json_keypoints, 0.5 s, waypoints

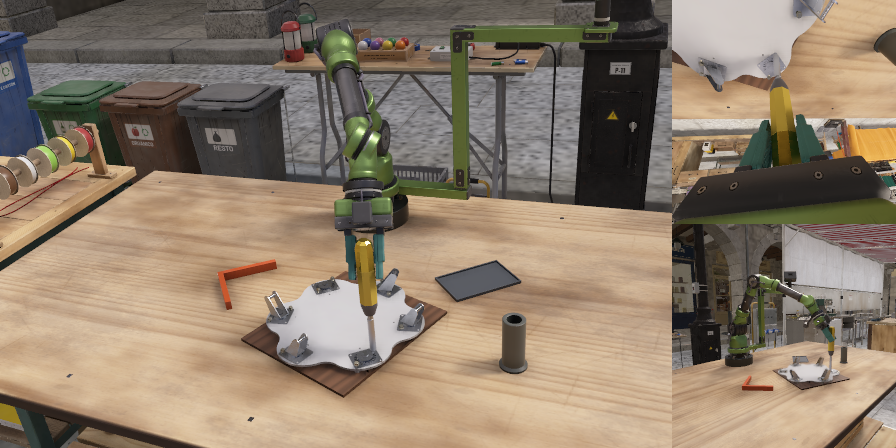R 529 192 183, 53 16 -83, -30 95 0, 34. Camera 1436 589 783, -80 -39 -45, -39 92 -10
{"arm": {"points": [466.3, 172.5, 283.4, 537.7, 166.5, 183.4, 521.2, 217.9, 183.1]}}

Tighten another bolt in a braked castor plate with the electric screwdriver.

{"arm": {"points": [482.6, 167.8, 305.0, 549.4, 177.9, 205.3, 543.3, 197.3, 205.3]}}
